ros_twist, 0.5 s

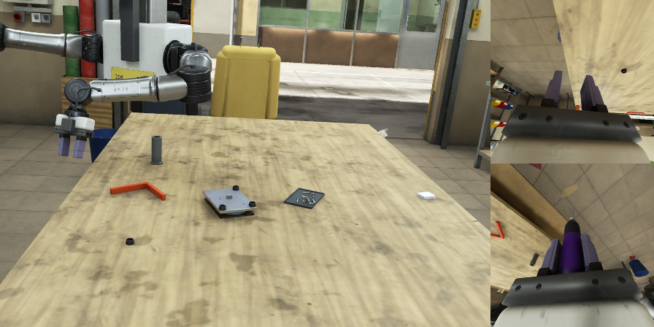R 481 -299 399, 0 1 -100, -4 -100 -1, 32. L 615 194 179, 33 8 -94, -25 97 0, 34. Base. Camera 1667 1244 633, -86 -41 -31, -45 89 6

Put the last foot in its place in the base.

right_twist: {linear: {x: 0.000, y: 0.000, z: 0.000}, angular: {x: 0.00, y: 0.00, z: 0.00}}
right_gripper: {position: 0.000}
left_twist: {linear: {x: 0.048, y: 0.197, z: -0.077}, angular: {x: 0.01, y: 0.00, z: 0.46}}
left_gripper: {position: 0.037}
cmd_vel: {linear: {x: 0.000, y: 0.000}, angular: {z: 0.000}}
